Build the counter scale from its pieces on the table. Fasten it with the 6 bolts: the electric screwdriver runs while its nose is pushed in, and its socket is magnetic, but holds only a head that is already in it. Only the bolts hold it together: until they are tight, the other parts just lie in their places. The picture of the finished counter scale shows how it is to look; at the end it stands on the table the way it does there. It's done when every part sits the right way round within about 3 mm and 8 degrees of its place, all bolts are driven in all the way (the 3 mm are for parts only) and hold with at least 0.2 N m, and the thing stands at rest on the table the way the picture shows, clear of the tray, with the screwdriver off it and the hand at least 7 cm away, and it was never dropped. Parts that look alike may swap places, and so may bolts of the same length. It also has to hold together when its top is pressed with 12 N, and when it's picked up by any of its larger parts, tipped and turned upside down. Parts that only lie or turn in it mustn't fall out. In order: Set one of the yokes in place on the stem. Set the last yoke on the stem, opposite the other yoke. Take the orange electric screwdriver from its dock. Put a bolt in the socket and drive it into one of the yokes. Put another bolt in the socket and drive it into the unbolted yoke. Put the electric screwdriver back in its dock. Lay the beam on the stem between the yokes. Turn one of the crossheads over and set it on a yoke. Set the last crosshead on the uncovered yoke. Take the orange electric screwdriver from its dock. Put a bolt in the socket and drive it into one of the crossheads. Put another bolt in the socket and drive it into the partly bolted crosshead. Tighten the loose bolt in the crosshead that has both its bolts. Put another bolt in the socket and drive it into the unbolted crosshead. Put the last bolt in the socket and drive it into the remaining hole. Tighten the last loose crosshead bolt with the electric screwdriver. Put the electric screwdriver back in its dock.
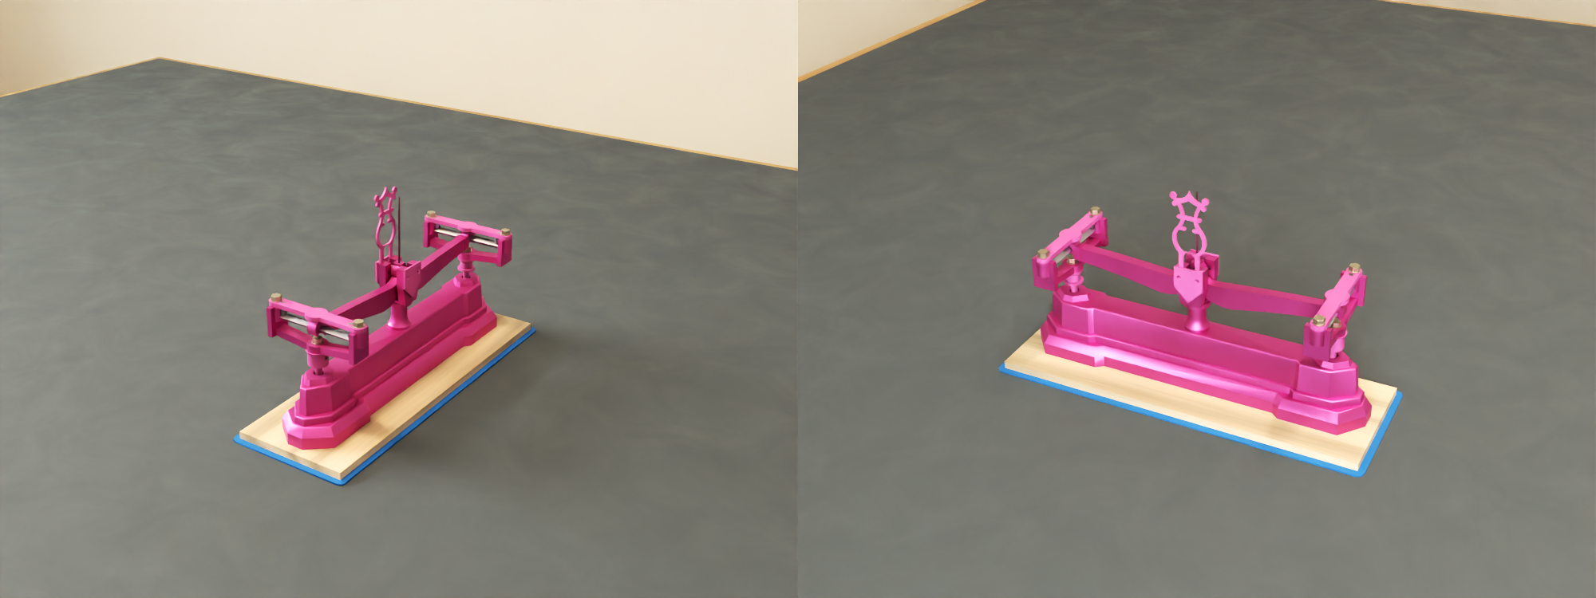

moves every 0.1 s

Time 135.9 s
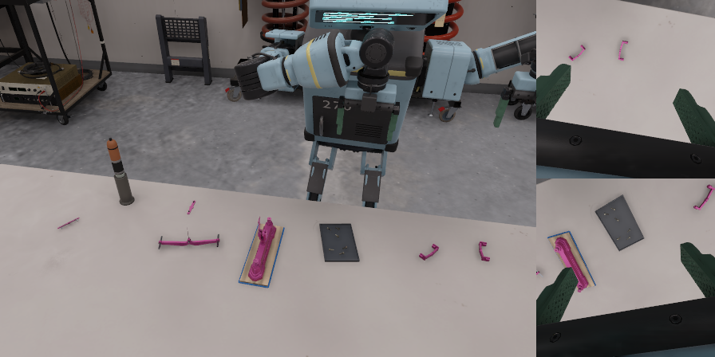C536 R559630470501600500597499474110e492603499 L654623468500600500597500474110e703583525

B500509499
B500506499
B500504500
hold
hold
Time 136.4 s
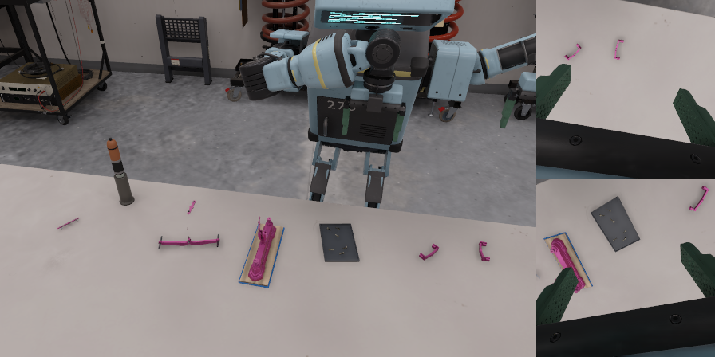C536 R562630470501600500596499474110e495603498 L656623467500600500597500474110e706583524

hold
hold
hold
hold
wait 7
L501500500
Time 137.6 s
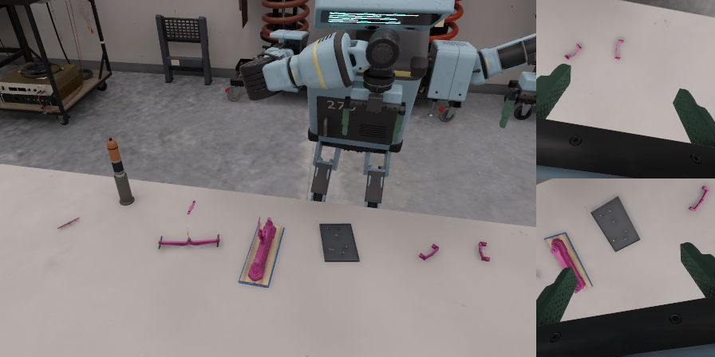C536 R561630470501600500596499474110e495603498 L656623467500600500597500474110e706583524

L503501500500499501500
L504501500500498501500
L505502501500498501500e503503504
L506502501500498502500
L507502501500497502500e505506506
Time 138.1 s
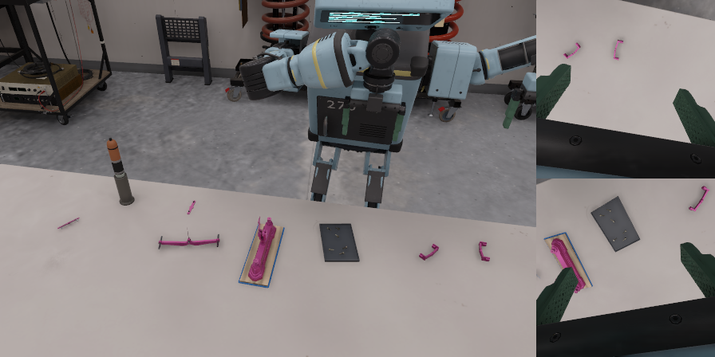C536 R561630470501600500596499474110e495603498 L659624467497600500597502477110e708586525

L508504501500497502500
L509504501500497503500e505509507
L509505501500496503500
L509506501500496503500
L508507501500496504500e507513506
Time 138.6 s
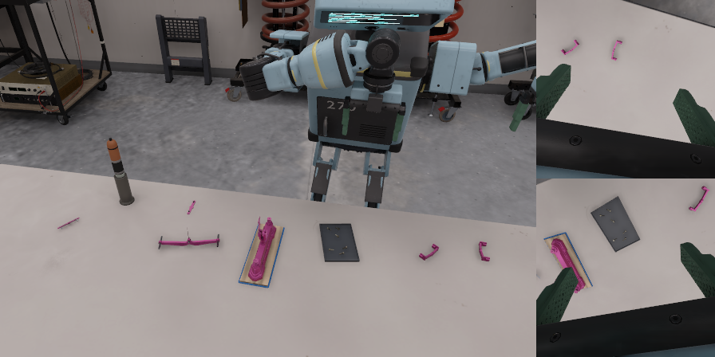C536 R561630470501600500596499474110e495604498 L664627468492600500598508484110e711592528

L508508500500496504500
L507509500500497504500
L506510500501497504500e506519502
L505510499501498505500e506520500
L503511499501498505500e505520499
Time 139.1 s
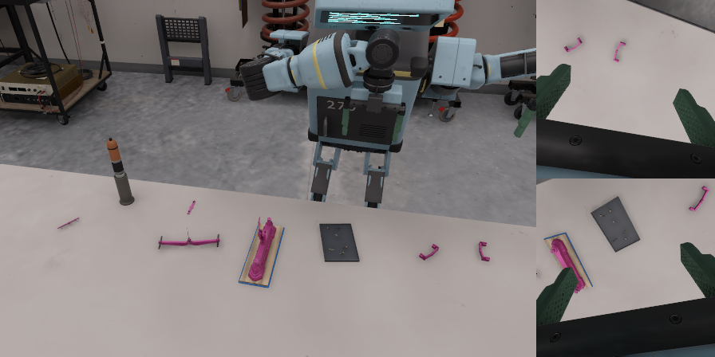C536 R561630470501600500596499474110e495604498 L667632468483599500598517489110e714600530

L501512498501498504500e504519498
L499513498501499504500e503520495
L497511497501500504500e503519494
L495511496501501504500e501518491
L493512495502501504500e500517490
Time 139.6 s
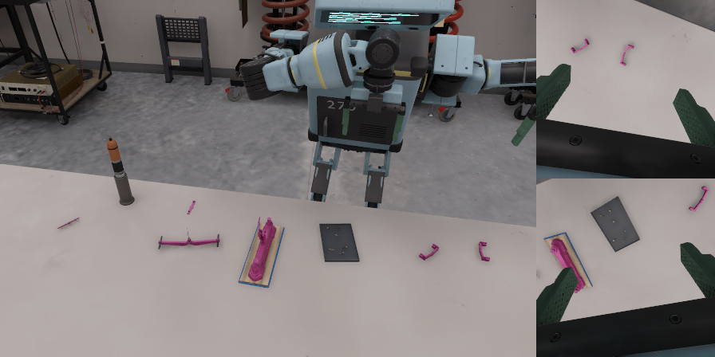C536 R561630470501600500596499474110e495603498 L665639466475597502596525490110e716611528

L492511494502502503500e499516488
L490509494501502502500
L489508494501503501500e498512486
L488506493500503501500
L487505492500503501500
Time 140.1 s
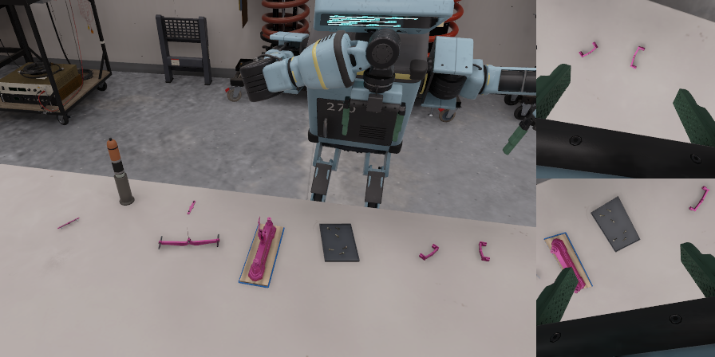C536 R561630470501600500596499474110e495604498 L660643462472596505595528486110e715618521

L487504493500504500500e495505483
L487504493500504498500e495502483
L488503493500504498500e494499484
Re500501500 L488502493500503497500e494498485
L489500494500503496500e494496485
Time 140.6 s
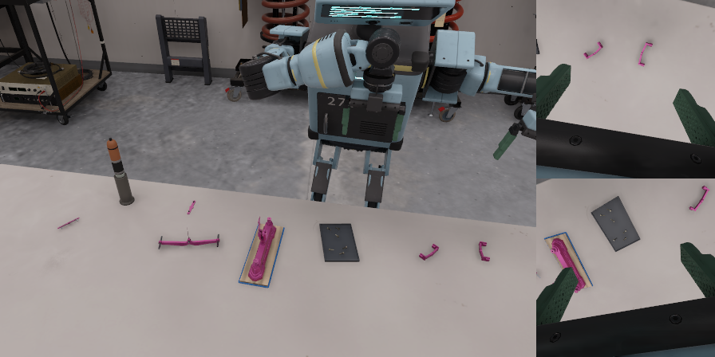C536 R561629470501600500596499474110e495603498 L653644459476597507595525480110e712619512

L490499494499503496500e494494487
Re500502499 L492498494499503496500e494493488
L493497495499503496500e495492489
L494495495498503495500e494490489
Re500500499 L496494495498502495500e495488492
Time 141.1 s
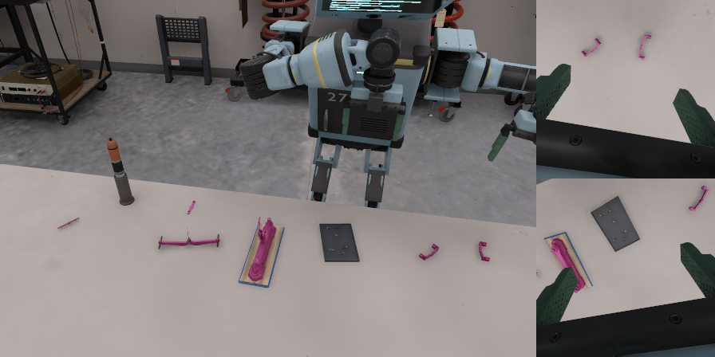C536 R561629470501600500596499474110e495603498 L649643456485599505595516474110e708615505

L497496495498501495500
L498492495498501495500e495488493
Re500496500 L498491496498501495500e495484496
L499497497499500495500
L501492498498500495500e496489498
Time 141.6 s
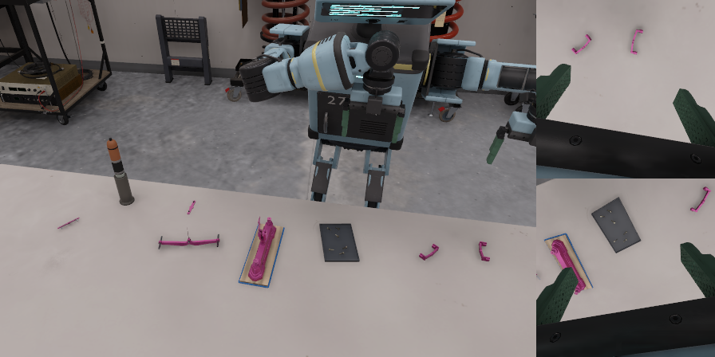C536 R561630470501600500596499474110e495604498 L648640453494600503596507473110e706610502

L501489497497500496500
L501496498499500497500e497492500
Re499497501 L501496498499500497500
L502495499e498492501
Re499495501 L500494499498500498500
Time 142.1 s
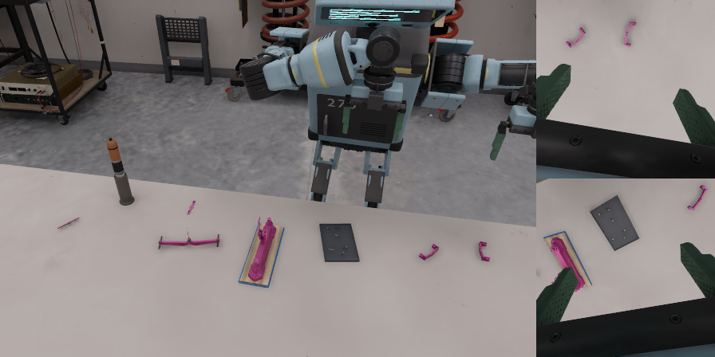C536 R561630470501600500596499474110e495603498 L649638453499600501596501473110e705604502

L501502500
hold
hold
hold
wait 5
L500502500500500500460
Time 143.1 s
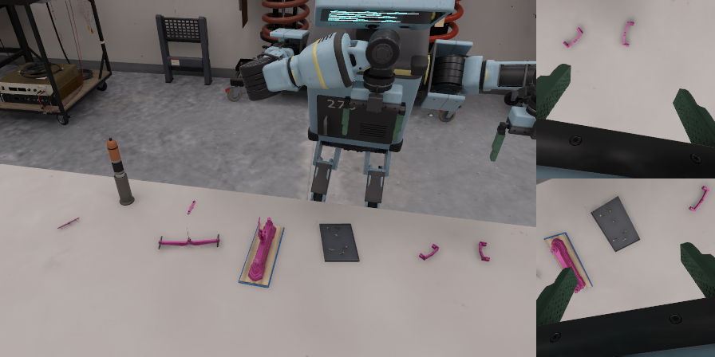C536 R561630470501600500596499474110e495604498 L649638452500600500596500473110e704604501

L500507500500500500460
L500514500500500500460
L500524500500500500460e503513500
L500533500500500500460
L501542500500500500460
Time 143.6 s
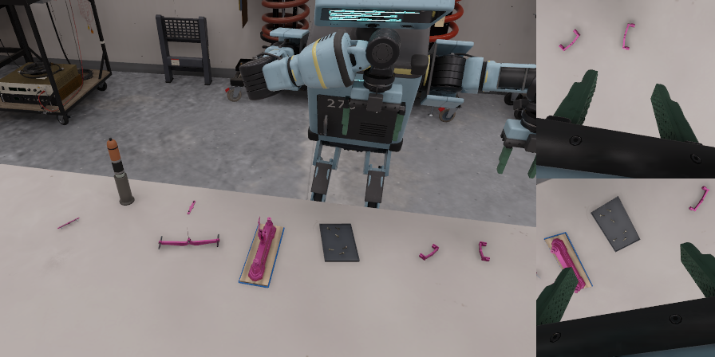C536 R561630470501600500596499474110e495603498 L649648452500600500596500473051e706609502

L501547500500500500463
L501549500
L500550500
L499549500500500500500
L499549500
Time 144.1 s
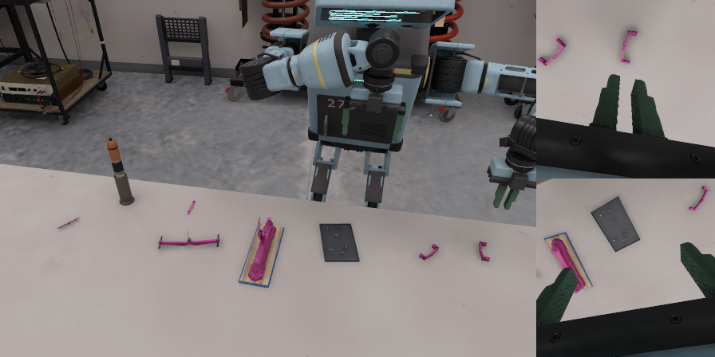C536 R561630470501600500596499474110e495603498 L649675452501600501596500473014e707616502

L499549499
L500547500e496505493
L500541500
L500532500
L500523501
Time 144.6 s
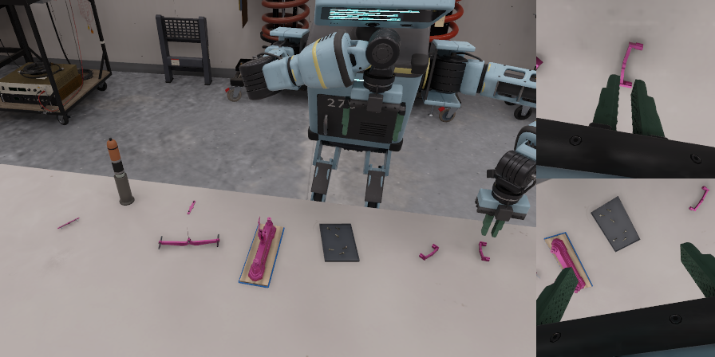C536 R561630470501600500596499474110e495603498 L649698452501600501596500473014e705619499

L500514500
hold
hold
L500500500
hold
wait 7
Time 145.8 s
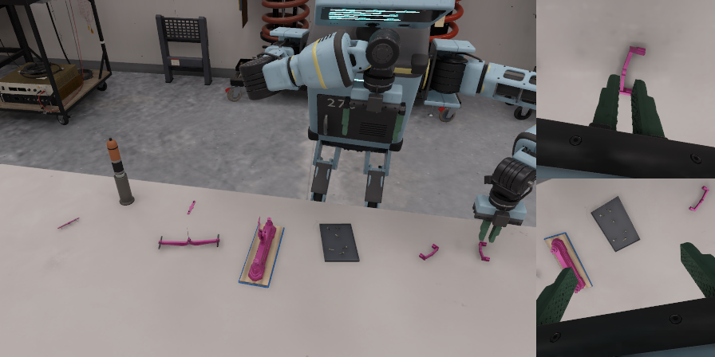C536 R561630470501600500596499474110e495603498 L649702452500600500596500473014e704620498

L500502500
L500506499
L499512499
L498519499
L498522499
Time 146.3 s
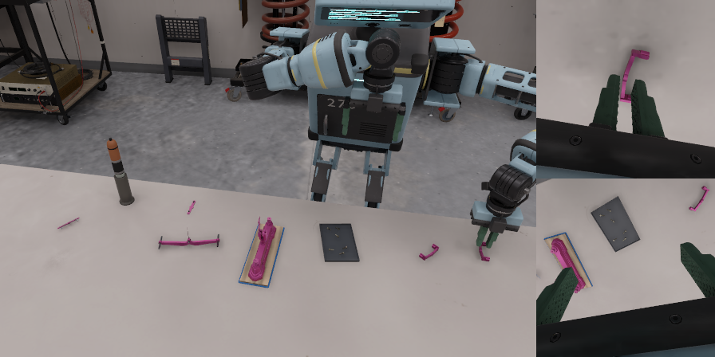C536 R561630470501600500596499474110e495603498 L648708452501600501596500473014e703621496

L500520500
L500515500
L500509500
L500504500
hold
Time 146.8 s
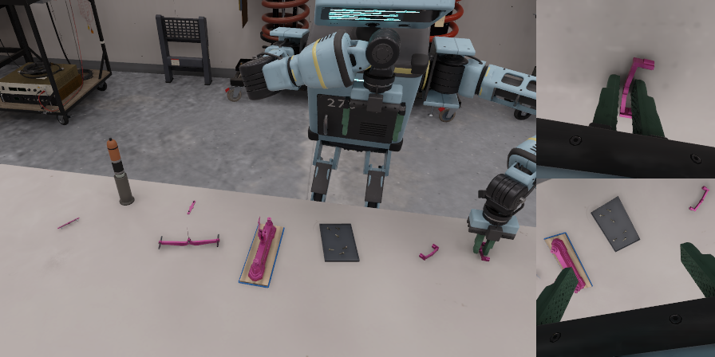C536 R561630470501600500596499474110e495603498 L648714452500600500596500473014e701623494

hold
L500500500500500500486
hold
hold
hold
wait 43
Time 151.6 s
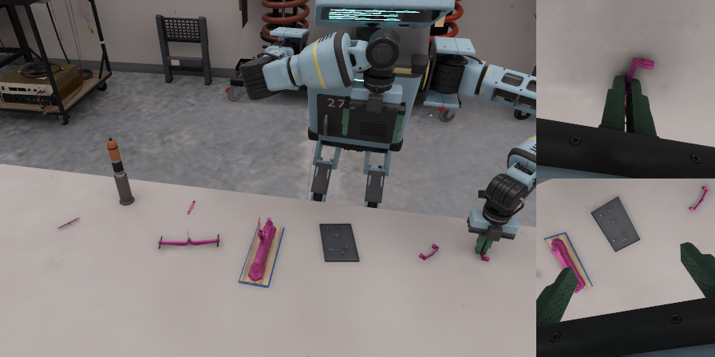C536 R561630470501600500596499474110e495603498 L648714452500600500596500473004e701623494

R500500500500500500475
R500502499500503498500e496498501 L500498500
R501506498500508496500e491495503 L500494500
R501511497500516492500e483493506 L497488500500503501500
R501517495501524488500e477500507 L494484501500507502500
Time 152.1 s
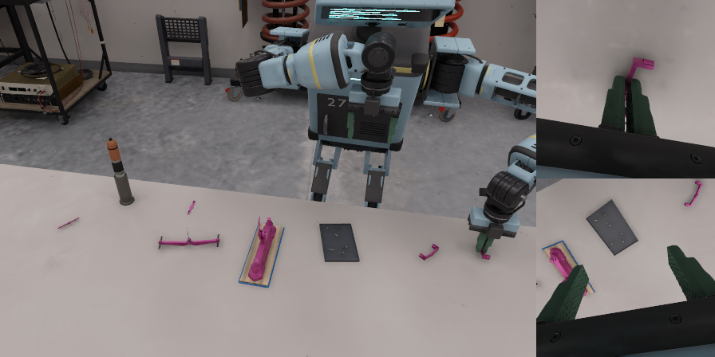C536 R562632469507600499592493462085e491601499 L648711452500600500596500471004e702622495

R501523493503531485500 L487482501501515504500e501497501
R502527491506536481500e472528505 L480482502502524506500
R502528491509538480500e472536506 L474483503502533508500
R502522491511538480500 L467481501500540511500
R501528491515537479500 L464486504499544513500
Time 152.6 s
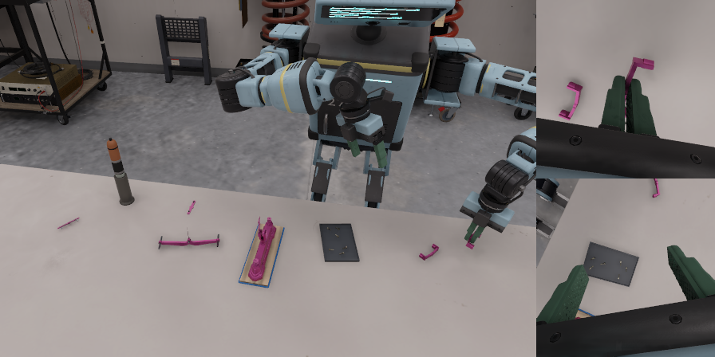C536 R563646465538592497543479412085e477616503 L636702453488599505569512429004e700620493

R502524490516536479500 L463484502497545514500
R503526491518533480500 L464485503495545515500
R503525491520530480500 L463485503494544516500e490498488
R505523492518524483500 L463485503492543517500
R508521494514518487500 L464485503490543517500
